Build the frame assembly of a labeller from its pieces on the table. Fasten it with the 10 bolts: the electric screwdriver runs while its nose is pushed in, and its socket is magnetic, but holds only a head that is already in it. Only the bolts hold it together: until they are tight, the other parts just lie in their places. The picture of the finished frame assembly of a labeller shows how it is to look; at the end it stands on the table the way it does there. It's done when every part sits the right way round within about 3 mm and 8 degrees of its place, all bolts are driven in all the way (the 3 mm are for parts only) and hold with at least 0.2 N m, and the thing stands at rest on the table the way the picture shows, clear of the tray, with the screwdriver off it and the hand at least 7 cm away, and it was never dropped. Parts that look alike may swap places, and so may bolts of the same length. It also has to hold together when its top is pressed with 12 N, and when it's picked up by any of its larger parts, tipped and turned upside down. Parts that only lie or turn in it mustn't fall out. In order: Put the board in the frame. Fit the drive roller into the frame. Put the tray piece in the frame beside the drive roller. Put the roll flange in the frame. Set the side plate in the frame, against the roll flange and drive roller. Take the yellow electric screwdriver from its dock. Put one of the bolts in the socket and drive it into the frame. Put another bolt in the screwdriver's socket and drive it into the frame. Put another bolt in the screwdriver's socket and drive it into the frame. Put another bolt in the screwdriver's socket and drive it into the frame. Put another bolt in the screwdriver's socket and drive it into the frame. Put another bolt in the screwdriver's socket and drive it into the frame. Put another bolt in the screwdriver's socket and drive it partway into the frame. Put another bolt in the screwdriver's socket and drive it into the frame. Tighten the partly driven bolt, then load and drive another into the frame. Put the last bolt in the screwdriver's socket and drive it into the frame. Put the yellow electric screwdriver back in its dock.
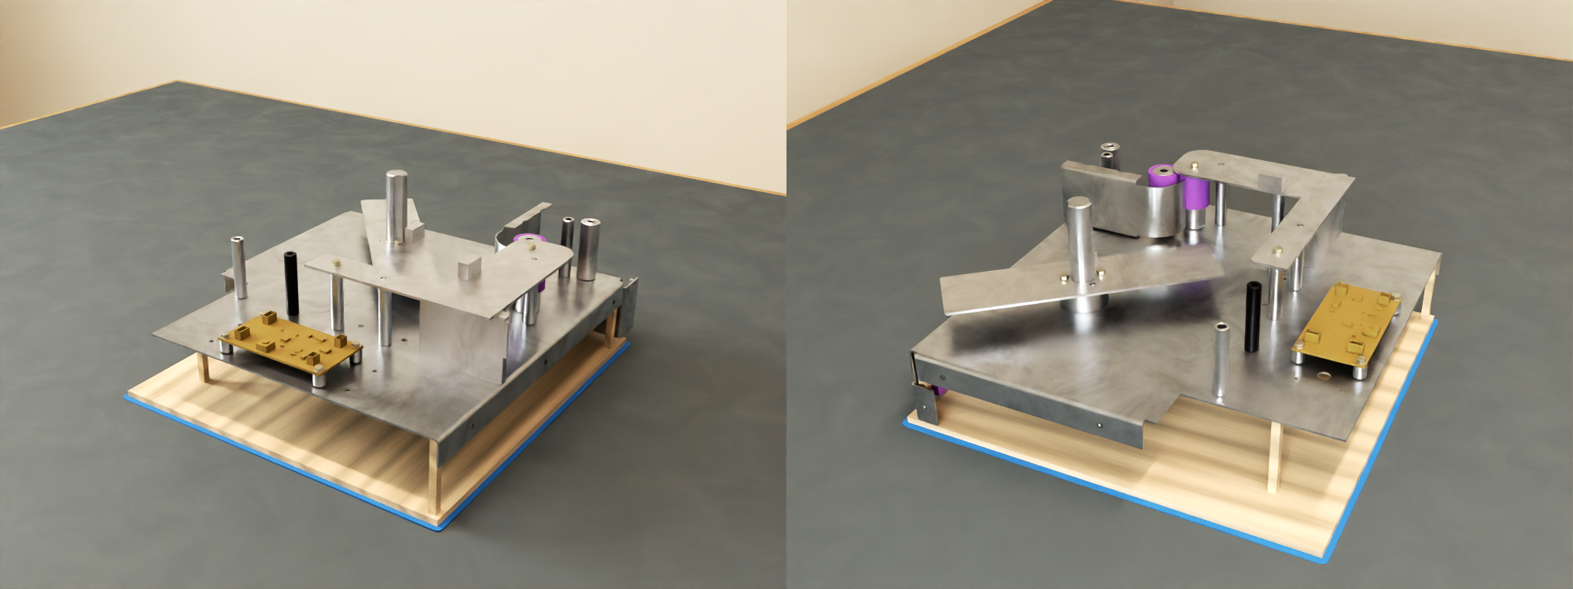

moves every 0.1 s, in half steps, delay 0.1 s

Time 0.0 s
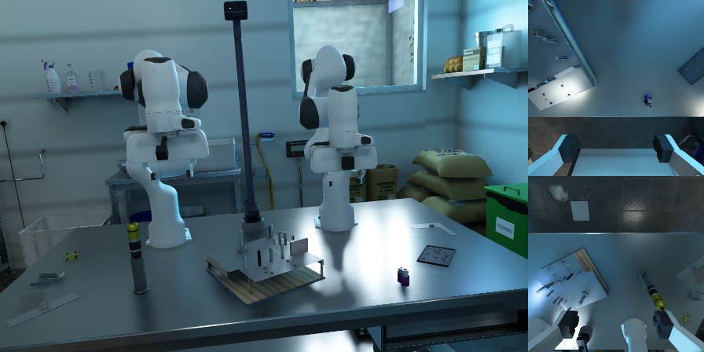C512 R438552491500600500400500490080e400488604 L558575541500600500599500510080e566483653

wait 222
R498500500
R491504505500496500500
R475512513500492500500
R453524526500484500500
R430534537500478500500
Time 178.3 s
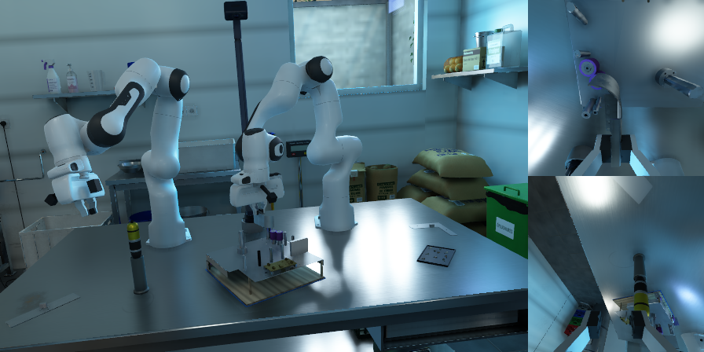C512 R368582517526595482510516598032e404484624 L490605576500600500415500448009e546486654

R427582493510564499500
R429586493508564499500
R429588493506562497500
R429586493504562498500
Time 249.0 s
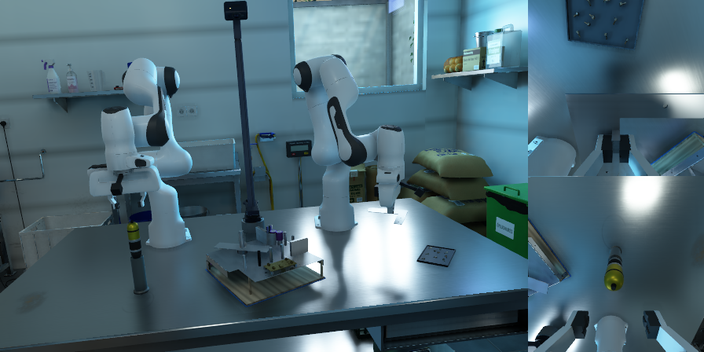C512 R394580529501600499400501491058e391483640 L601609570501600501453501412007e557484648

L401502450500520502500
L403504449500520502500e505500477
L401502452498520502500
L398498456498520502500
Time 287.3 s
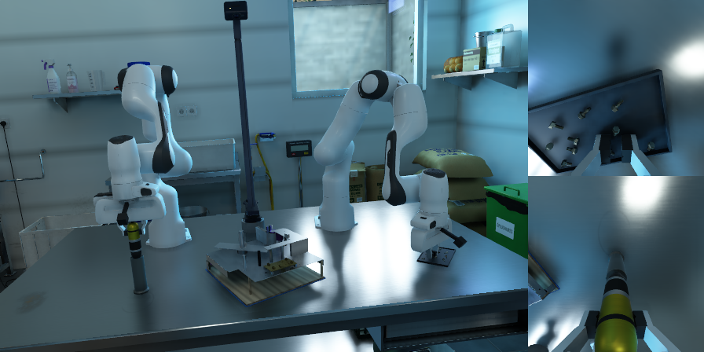C512 R395601529500600499400500490035e392483625 L635646558500600501421501439011e613503617

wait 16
R500496500 L502500500
R500490500
R502474502
R502456502 L500502500
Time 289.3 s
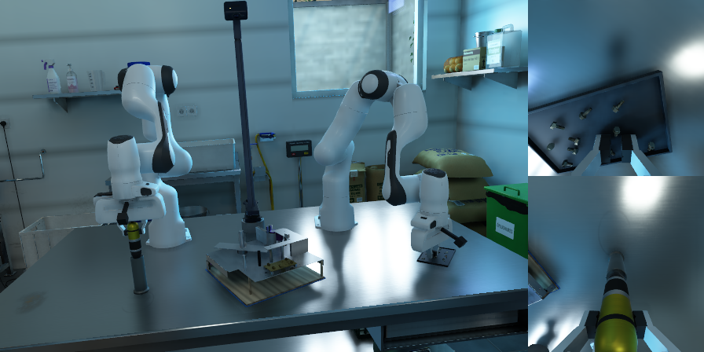C512 R395601529500600500400500490035e392483626 L635646558500600501421501439011e613503617

R502428498
R500410496 L498500500500500500497
R498398496 L498498500500500500509
R496398499 L500500500500500500497
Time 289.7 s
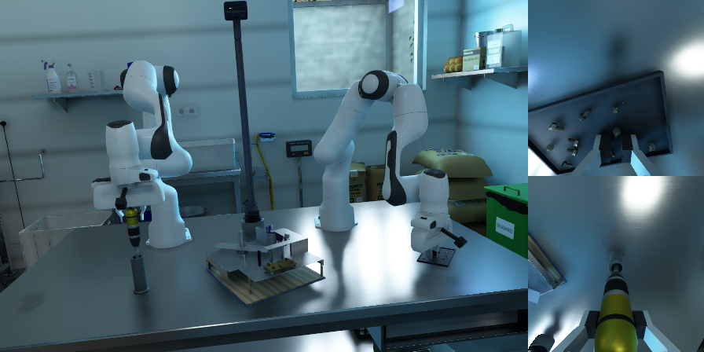C512 R396588529500600499400500490035e391482635 L635646558500600501421500439007e613503617

R498404500
R502416500 L500500500500500500497
R504440500
R502462500
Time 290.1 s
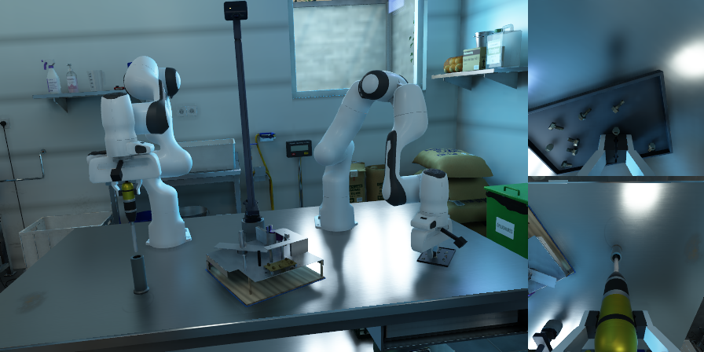C512 R395568529500600499400500490035e390483644 L635646558500600500421500439002e613503617

R500482500
hold
hold
hold
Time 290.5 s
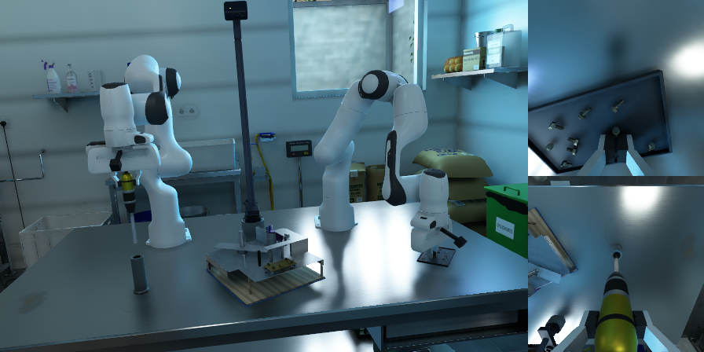C512 R396563529500600500400500490035e390483645 L635646558500600501421500439003e613503617

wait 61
R502498502 L500498500
R512496503 L500492500
R527496505 L498482500500498500500
R552494512 L492468501500492504500
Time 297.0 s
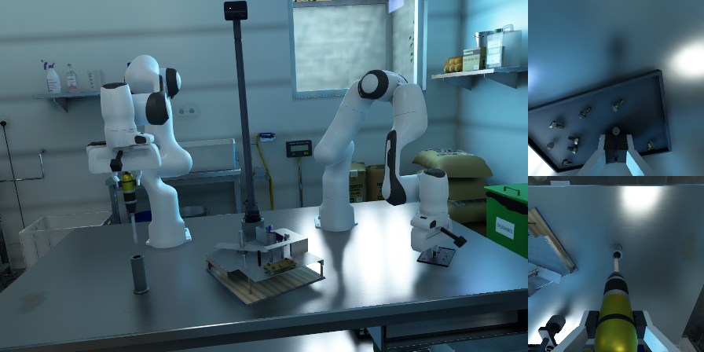C512 R397563529500600500400500490034e390484646 L635646558500600500421500439003e613502618

R575492517 L482458500501478508500
R595488523 L464458498502454514500
R608486523 L443466497505434522500
R611486521 L430474501509420527500
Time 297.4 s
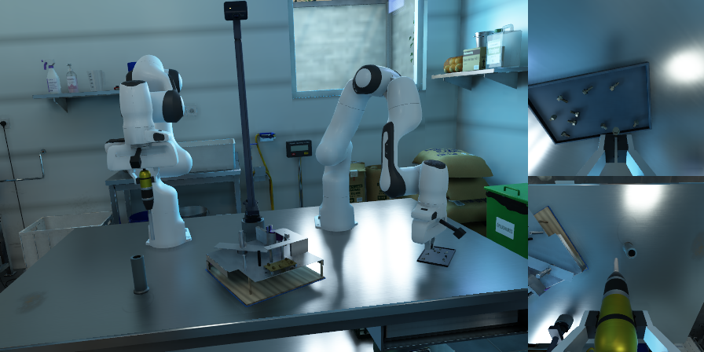C512 R411562532500600500400500491034e391484648 L631638558495600500433497426003e608497623

R611486519 L422478502516414530500
R609486519 L417480500520412530500
R609482519 L417478498524414531500
R612486523 L419476498530416531500
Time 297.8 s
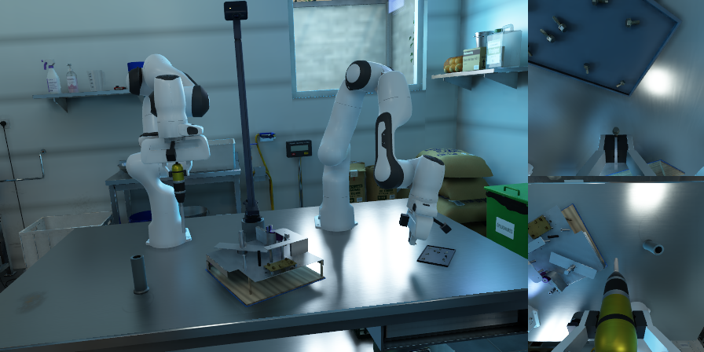C512 R435559537500600500400500491034e393484647 L615633558474597500490497401003e602493625

R614490524 L421474496534418530500
R614494524 L419474498538420532500
R609496521 L419474500542422531500
R607492519 L417476498546424531500
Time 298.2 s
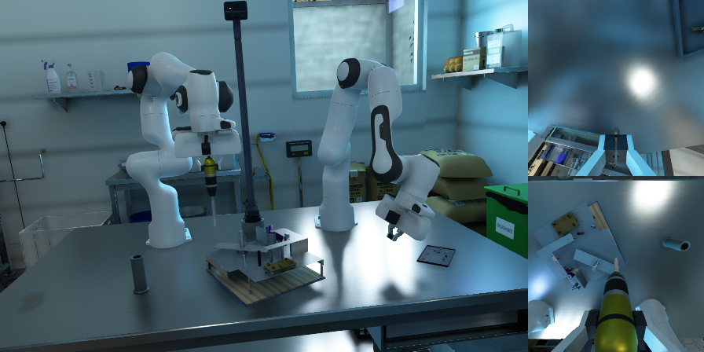C512 R459557542500600500400500491034e396483641 L598628558454589500548525416003e595490626

R607488517 L417476496550428532500
R605484517 L421474498554430532500
R601486518 L423472497556432531500
R603484522 L423474499560436531500
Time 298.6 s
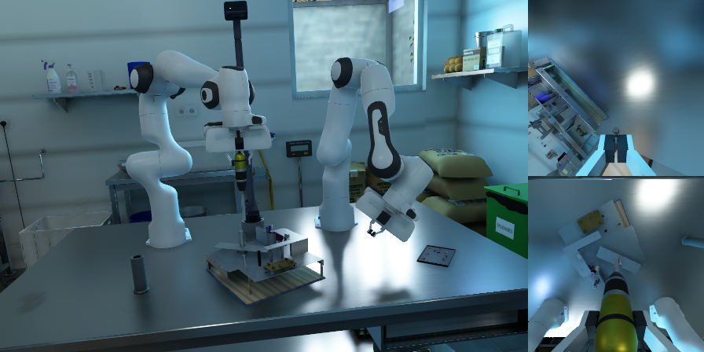C512 R481555546500600500400500491034e401483632 L580622557436577499572561467003e590489626

R608484523 L422476502564440532500
R610484525 L424474501568444532500
R612488527 L424472501571448534500
R614488524 L421474500575452533500
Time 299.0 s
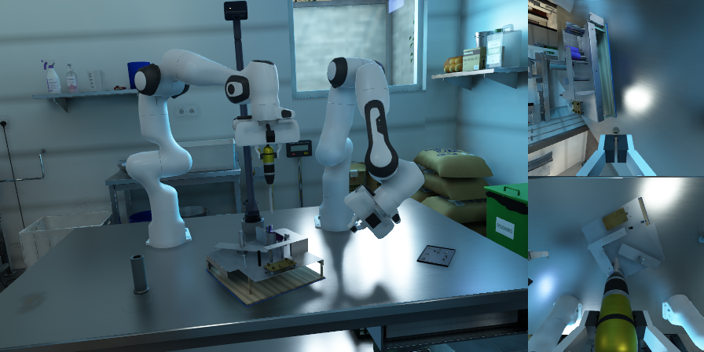C512 R504552551500600500400500491034e408485621 L564617557421561498557575532003e588488625

R612490523 L419476496577456533500e514508486
R597494516 L419476496578460531500
R574502513 L423474497580464530500
R543506505 L429476497578470531500
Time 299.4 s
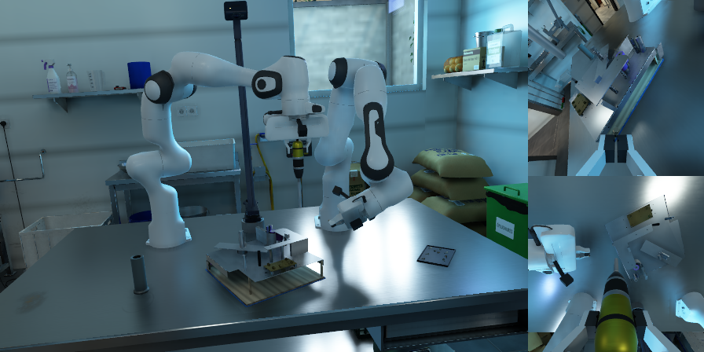C512 R527550556500600500400500491034e419491607 L547612556409542498522550584003e589490622

R520506502 L437480498570476528500
R506502499 L456486499549484520500
L474492501528492511500
L492498499511498505500
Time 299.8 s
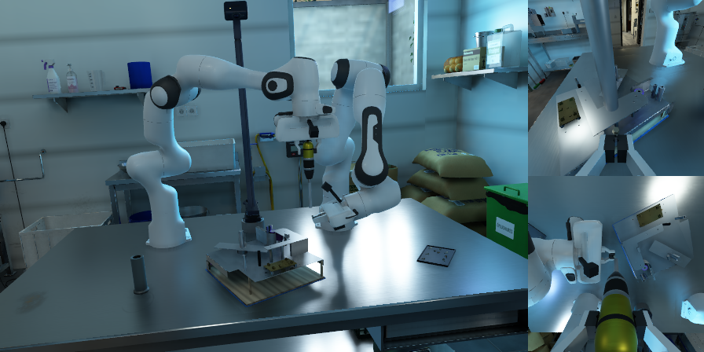C512 R533552556500600500400500490034e423494604 L534607556403526498499505600003e590492619

R500498500 L498500500
hold
hold
hold
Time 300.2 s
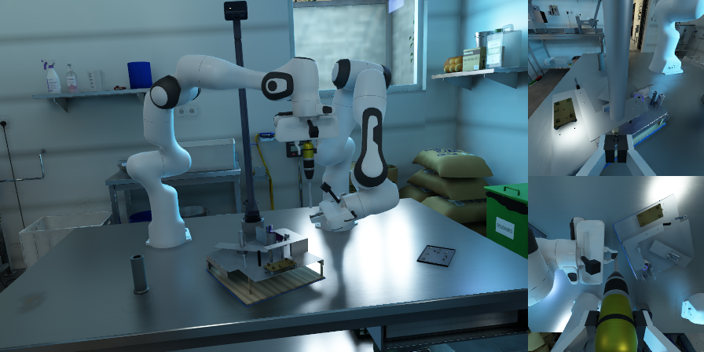C512 R533552556501600500400501490034e423494604 L533607556403524498498500600003e591492618

hold
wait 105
R498502498
R496508499
R496516499
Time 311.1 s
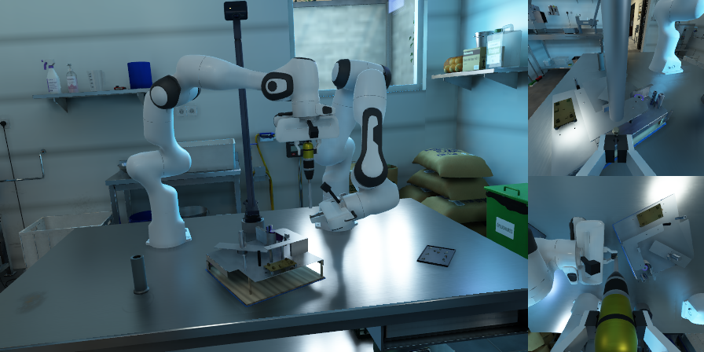C512 R533552556500600500400501490034e423494604 L533607556403524498498500600003e591492618

R496522499
R496524499
R498522498 L500500500500500502500
R500518502 L500498500500500504500
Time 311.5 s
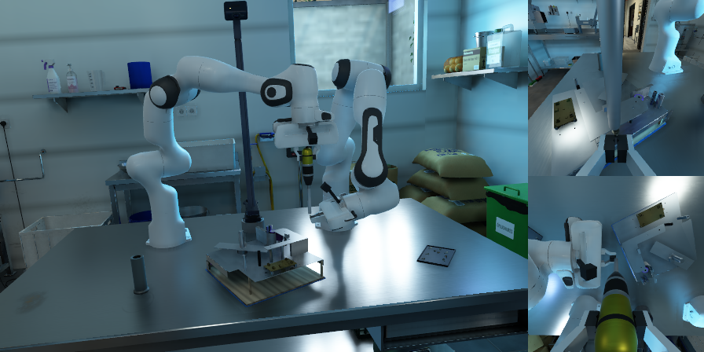C512 R532557556501600500400501490034e422494604 L533607556403524498498500600003e591492618

R500514502 L500498500501500508500e523510493
R500510502 L498498500500500516496
R500510500 L498498500499500522500
R500510500 L498496498499500526500
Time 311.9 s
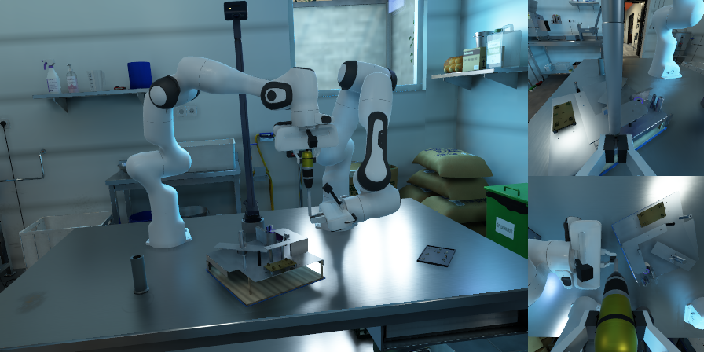C512 R532559556501600500400501490034e422494604 L533607556401516498498500600003e596495616

L498494498501500524509
R500512500 L498496500500500518500
R500514500 L500496500499500510500
R500512500
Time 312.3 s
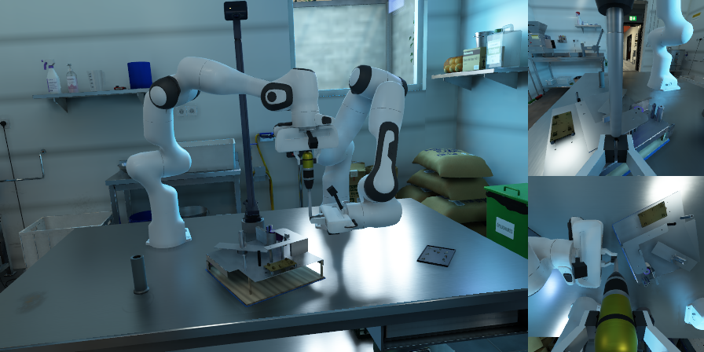C512 R532560556501600500401501490034e423494604 L533607556400501498498500600003e605501612

R500512500
R500510500
R500506500
R500498500500500500500 L500500500500500500500
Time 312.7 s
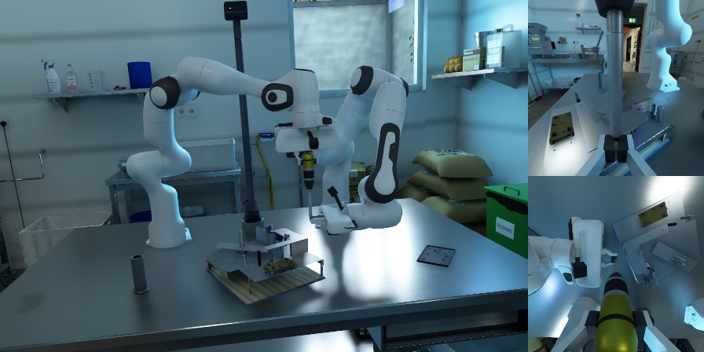C512 R532560556501600500401501490034e423494603 L533607556400501499499500600003e606502611

R500500500500500500490
R498504500502500500490
R500502500500500500490
R500502500500500500490
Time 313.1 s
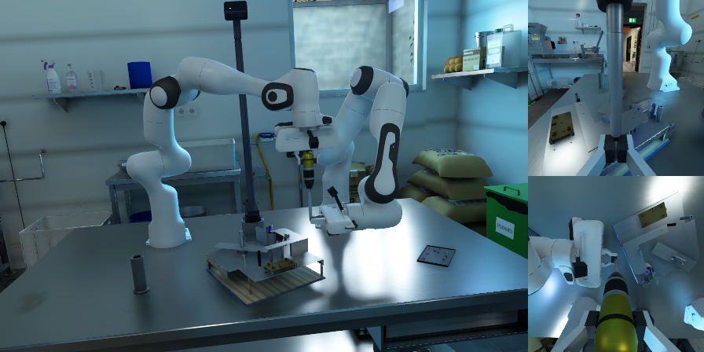C512 R532560556501600500401501490034e423494603 L533607556400501499499500600003e606502611

hold
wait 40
L500496500
L498494500
R498502500 L498494500498498502514
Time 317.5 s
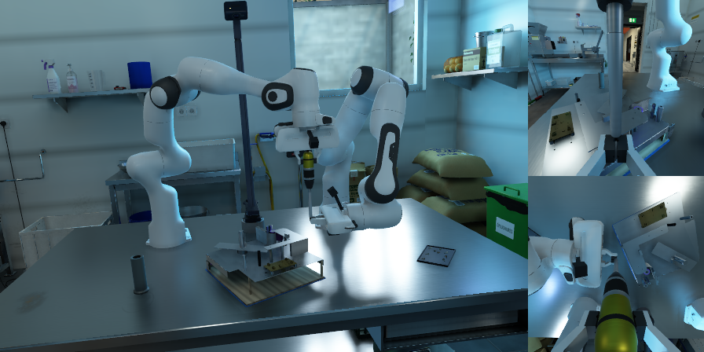C512 R533560556501600500401501490034e423494603 L533607556400501499499500600002e606502611

R498502500502502500500 L498496500498498502509
hold
hold
hold
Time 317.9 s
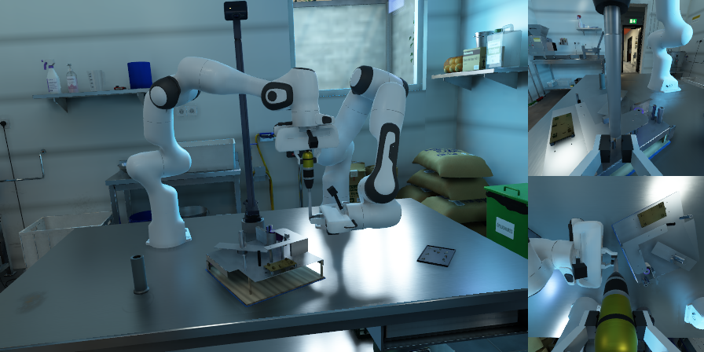C512 R532559556501600500400501491034e423494603 L532607556400500498498501600011e606502611

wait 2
R500502500
R500498502
R500488502
R500478504
R500466502
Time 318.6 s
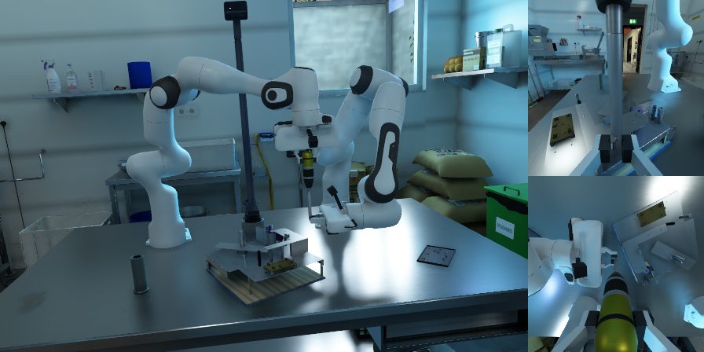C512 R532558556500600501400500491034e423494603 L532606556400500498498501600011e606502611

R500462500
R500468498
R500478498
R500490500
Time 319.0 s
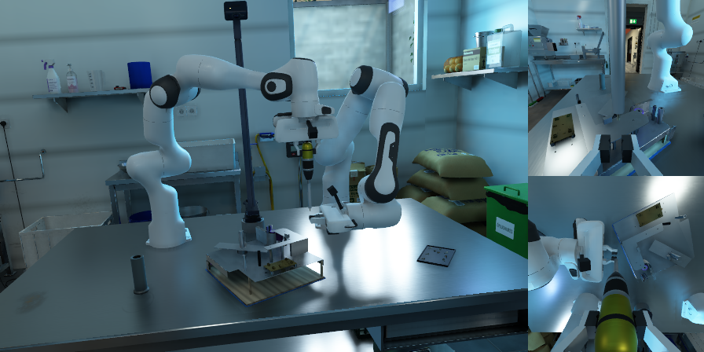C512 R532552556501600501400501491034e422494604 L532606556400500498498501600011e606502611

hold
hold
hold
hold
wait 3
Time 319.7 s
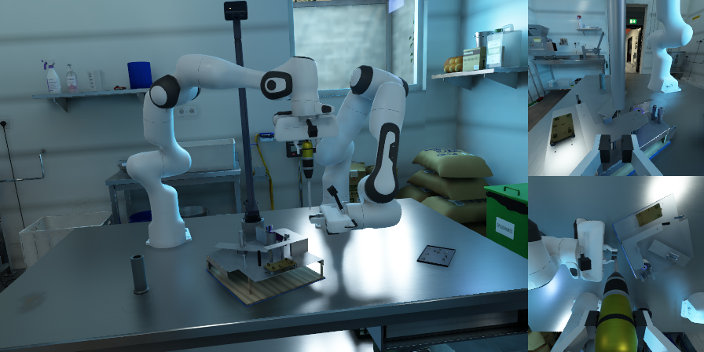C512 R532551556501600501400501491034e423494604 L532606556400500498498501600011e606502611

hold
hold
hold
hold
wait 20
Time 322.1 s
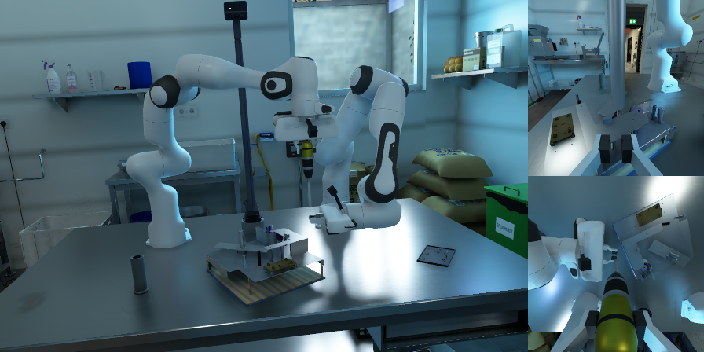C512 R532551556501600501400501491034e423494604 L532606556400500498498501600011e606502611

hold
hold
hold
hold
hold
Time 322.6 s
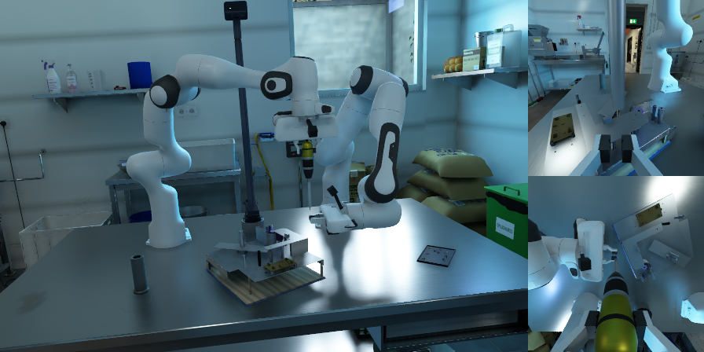C512 R532551556501600501400501491034e423494604 L532606556400500498498501600011e606502611

hold
hold
hold
hold
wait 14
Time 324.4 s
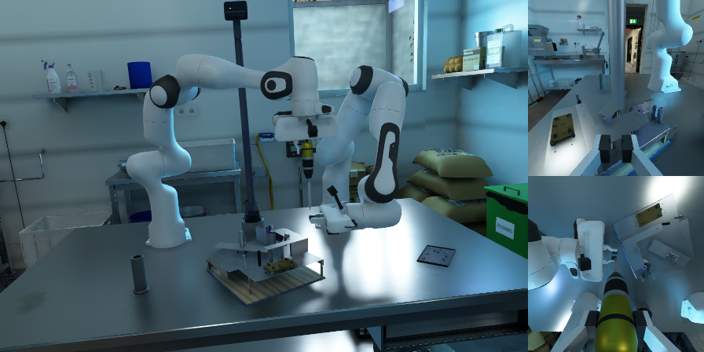C512 R532551556501600501400501491034e423494604 L532606556400500498498501600011e606502611

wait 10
R498498498 L502500500498500500500
R491502491 L508502501491500495500
R475506481 L521506504478500489500
R449516464498500500500 L545512505455504479500
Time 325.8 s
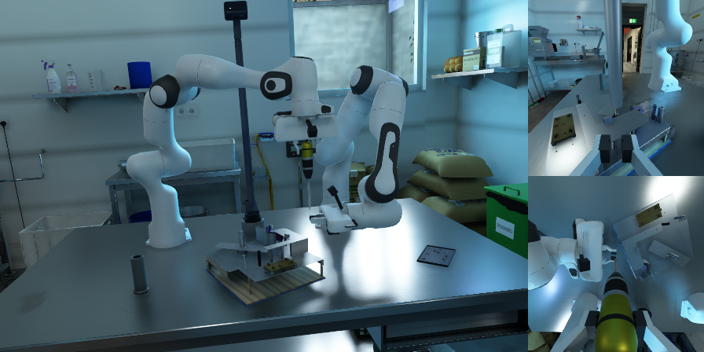C512 R532551556501600501400501491034e422494604 L533607556400501498498503600011e605501612

R425524451 L565520504434508470500
R412528440 L577524503421514463500
R410528437 L581526504417520460500
R412530438498500500500 L585528504418526460500
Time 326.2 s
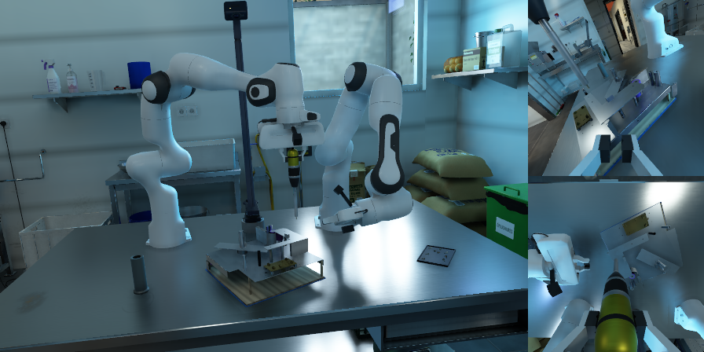C512 R518556546501600500400501490034e415490608 L545610557402520498508545589011e601496617

R419532443 L587530503420532459500
R436536455498500500500 L587528503422538459500
R454538467 L587526505424542459500
R478530485 L588524507428548458500
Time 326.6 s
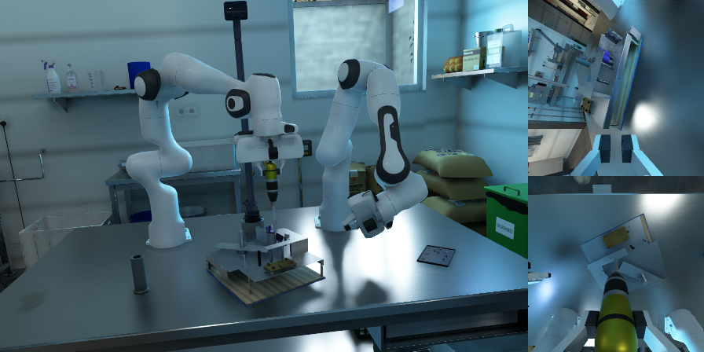C512 R501564534501600499400501490034e410488610 L563616558412547499541580543011e596492623

R493518495 L588524509432554458500
R502506502 L590524507436558457500
R502500502 L589524505441562459500e499496512
L589524503447566458500
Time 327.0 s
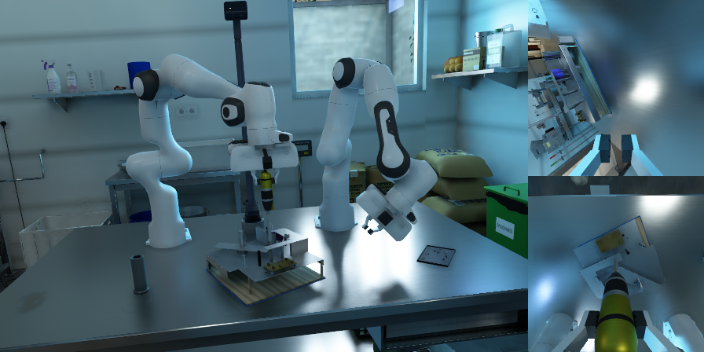C512 R498569532501600498400501490034e410488609 L582621559429570499569570480011e592489626

L589526505451570460500
L592526507455574459500
R500498500 L592526511461578458500
L592524507467580458500
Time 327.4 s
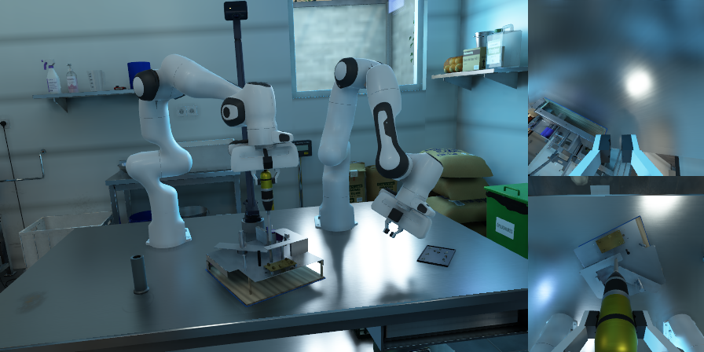C512 R498569532501600498400501490034e410488609 L601626561452588500559532426011e594489627

L589524505473582459500
L589526503479584460500
L585526504485582462500
L573528503490572465500
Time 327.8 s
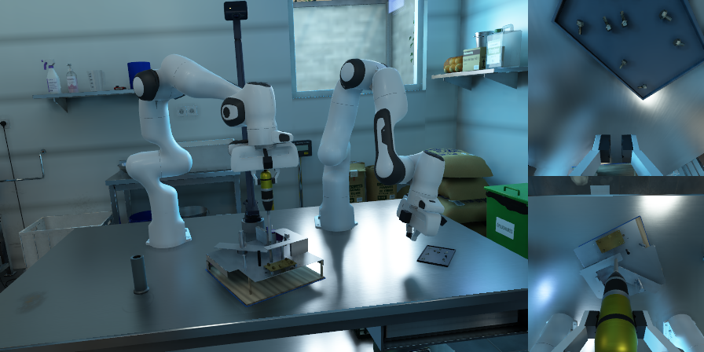C512 R498569532501600498400501490034e410488609 L620631562479598501508502400011e599491627

L557528503495556472500
L533524504498534482500
L514516502499514492500
hold
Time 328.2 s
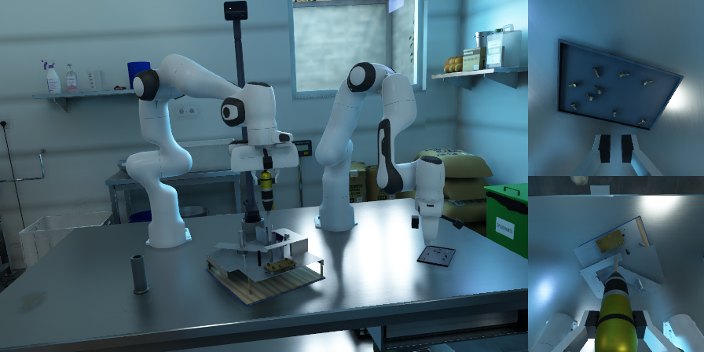C512 R498569532501600498400501490034e410488609 L633637563499600501466500406011e605495624

L500504500500500498500
hold
hold
hold
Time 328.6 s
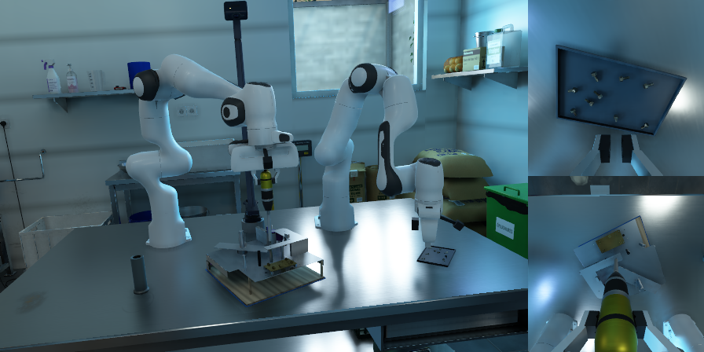C512 R498569532501600498400501490034e410488609 L633638563500600500465501406011e605496623

L500500500
hold
hold
hold
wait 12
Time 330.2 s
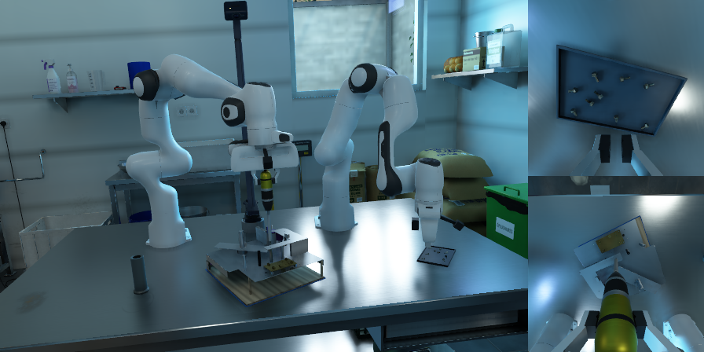C512 R498569532501600498400501490034e410488609 L633638563500600500465501406011e605496623

hold
hold
hold
hold
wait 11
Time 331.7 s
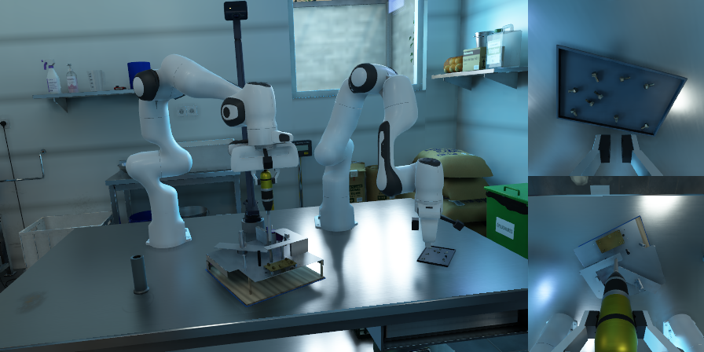C512 R498569532501600498400501490034e410488609 L633638563500600500465501406011e605496623

hold
hold
hold
hold
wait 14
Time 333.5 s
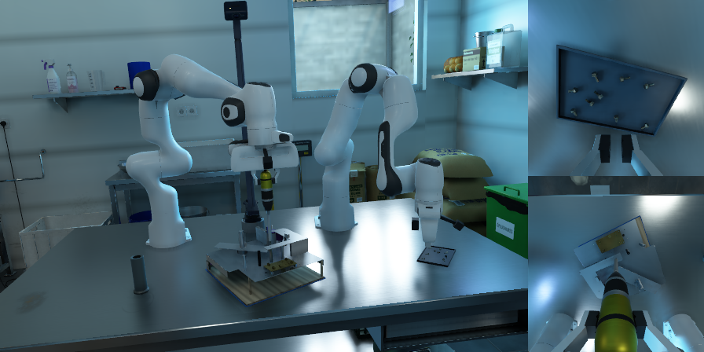C512 R498569532501600498400501490034e410488609 L633638563500600500465501406011e605496623

hold
hold
hold
hold
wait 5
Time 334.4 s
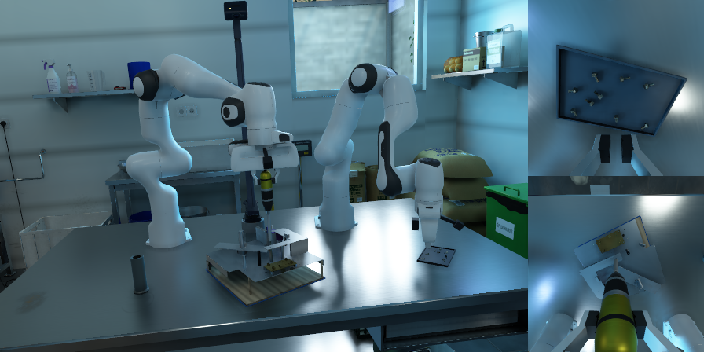C512 R498569532501600498400501490034e410488609 L633638563500600500465501406011e605496623

hold
hold
hold
hold
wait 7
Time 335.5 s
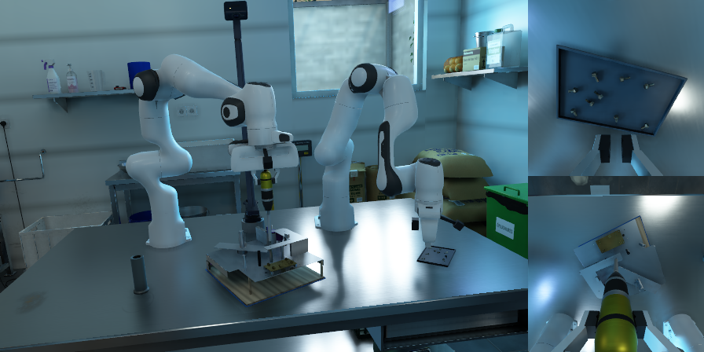C512 R498569532501600498400501490034e410488609 L633638563500600500465501406011e605496623

hold
hold
hold
hold
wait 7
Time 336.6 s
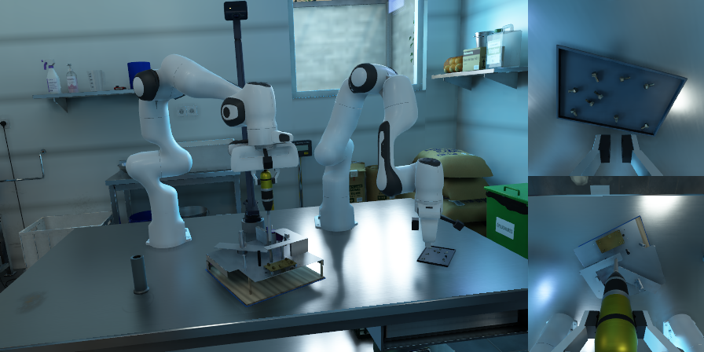C512 R498569532501600498400501490034e410488609 L633638563500600500465501406011e605496623

hold
hold
L500504500
R500500500 L500512500500498500500
R498504502 L500524498
